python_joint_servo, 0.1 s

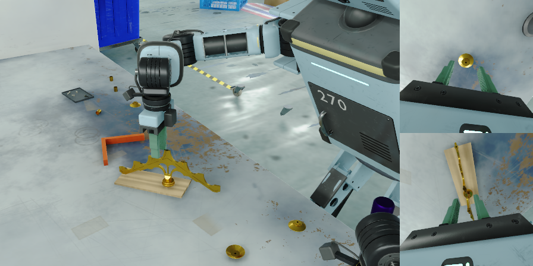R joints 108 42 -74 98 82 -99 105, 537 -227 872, 0 0 -100, -78 -62 0, 34. L joints 118 64 -100 100 87 -79 116, 504 385 804, 0 0 -100, -98 18 0, 55. Torso joints 357. Base. Camera 975 624 1442, -48 -73 -48, -84 55 1
right.servo_j([1.886, 0.738, -1.291, 1.713, 1.427, -1.727, 1.838])
right.gripper.move(0.034)
left.servo_j([2.065, 1.126, -1.744, 1.753, 1.511, -1.372, 2.028])
left.gripper.move(0.055)
torso.move(0.357)
base.move(0.000, 0.000, 0.000)

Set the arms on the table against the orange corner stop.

right.servo_j([1.837, 0.742, -1.306, 1.712, 1.385, -1.680, 1.830])
left.servo_j([2.068, 1.123, -1.753, 1.750, 1.512, -1.365, 2.027])
torso.move(0.358)
